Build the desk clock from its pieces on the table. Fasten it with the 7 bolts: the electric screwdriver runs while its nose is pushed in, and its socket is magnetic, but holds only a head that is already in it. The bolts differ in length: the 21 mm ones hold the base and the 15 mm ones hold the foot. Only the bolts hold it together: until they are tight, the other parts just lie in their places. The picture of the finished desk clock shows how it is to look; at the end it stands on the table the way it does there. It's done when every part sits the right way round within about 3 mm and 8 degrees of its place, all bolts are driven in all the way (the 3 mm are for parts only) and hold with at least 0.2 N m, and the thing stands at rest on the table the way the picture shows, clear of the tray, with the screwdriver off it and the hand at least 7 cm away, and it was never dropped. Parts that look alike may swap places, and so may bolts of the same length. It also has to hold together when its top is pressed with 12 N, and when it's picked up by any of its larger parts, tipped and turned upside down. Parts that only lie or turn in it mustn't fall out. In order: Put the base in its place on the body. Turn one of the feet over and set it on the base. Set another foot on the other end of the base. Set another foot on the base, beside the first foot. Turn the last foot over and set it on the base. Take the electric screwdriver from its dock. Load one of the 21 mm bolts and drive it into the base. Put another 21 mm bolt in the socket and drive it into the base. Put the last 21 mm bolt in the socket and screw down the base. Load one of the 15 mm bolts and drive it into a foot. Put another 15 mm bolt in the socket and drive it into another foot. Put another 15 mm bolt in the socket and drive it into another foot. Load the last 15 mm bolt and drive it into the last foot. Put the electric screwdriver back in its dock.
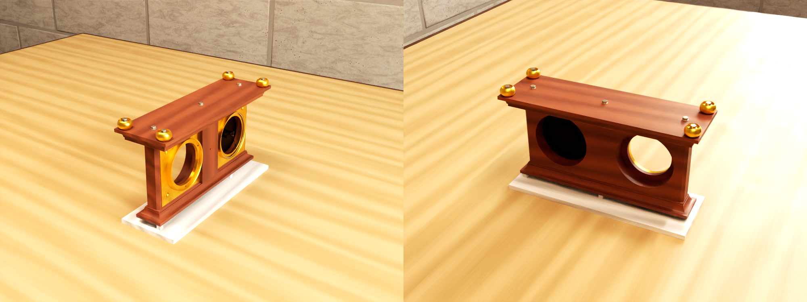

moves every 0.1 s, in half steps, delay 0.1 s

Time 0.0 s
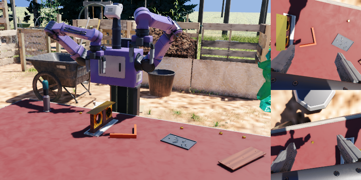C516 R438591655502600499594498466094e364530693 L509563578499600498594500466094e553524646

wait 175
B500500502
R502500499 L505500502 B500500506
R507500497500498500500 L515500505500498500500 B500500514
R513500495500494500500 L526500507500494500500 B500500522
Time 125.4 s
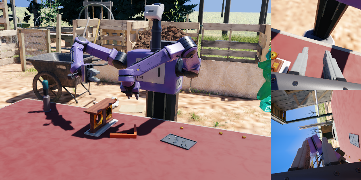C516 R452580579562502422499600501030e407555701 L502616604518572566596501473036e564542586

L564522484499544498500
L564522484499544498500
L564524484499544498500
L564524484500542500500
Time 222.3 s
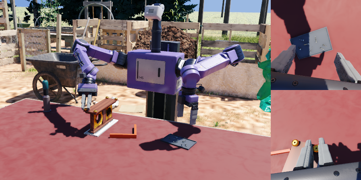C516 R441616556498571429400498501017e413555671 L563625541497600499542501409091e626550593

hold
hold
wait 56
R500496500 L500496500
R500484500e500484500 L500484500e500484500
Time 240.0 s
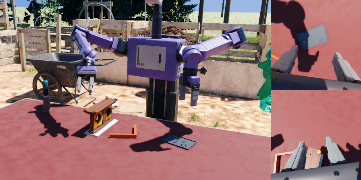C516 R440593558500571430400499499047e412533673 L563603541497600500540501408082e626528593

R437500570522476502500 L486540508498532501500
R430500581522472504500 L485548510499538503495
R424502588524470503500 L482550509499540503500
R424504592525470505500 L481552510499542503495
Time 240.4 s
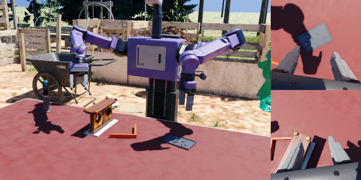C516 R430593569507579439401498485058e408535684 L560610542497600500522501402072e625531591

R424504592526468506500 L482552509499542503500
R422502591524468507505 L482554509499542503495
R418500593525470509500 L484554508501540502500
R416498592524470510500 L484554508500540500495
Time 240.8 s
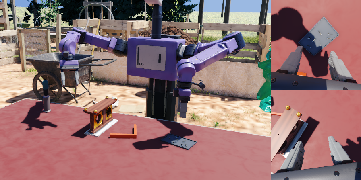C516 R416594586514588454406497466058e405538695 L557620544495600501495501400062e623534588

R416500592524470512497 L484552508499540503500e488526482
R416500590524470512500 L484550508499542503495
R417500592524470515500 L485550510499542503500
R417498592524470515500 L485550510501540502495
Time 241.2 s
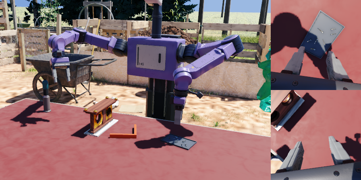C516 R401594603516594469414497448060e405539702 L553630545495600502469501405052e621538584

R414500593523470517500 L486544512501536502500
R411500593521470518500 L490536510501528502495
R411500593521470518500 L492526506498520501500
R415496591519470519500 L496518505498512501495
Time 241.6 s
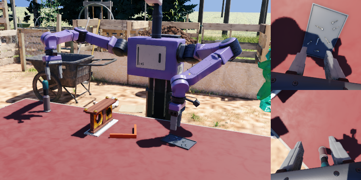C516 R385594620510598484426497433060e405539707 L550638547495600504448501415042e617541582

R423496582518474517500 L497508504
R436496568515478515500 L499502503500504500495
R454496549511484512500
R468498533508490507500 L500500500500500500495
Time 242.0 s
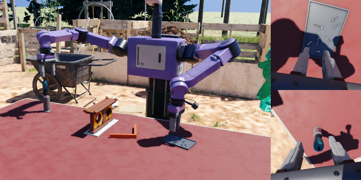C516 R371594635502600495439497421060e406539711 L550640548495600504443500418032e617542581

hold
R492498506504498503500 L502500499500500500495
hold
L500500500500500500495
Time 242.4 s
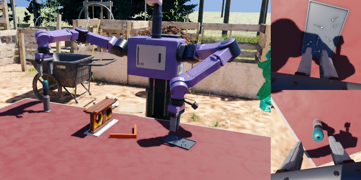C516 R367593639499600498443498418060e406539712 L550640548495600504443500418022e617542581

R500500500
L500500500500500500495
hold
hold
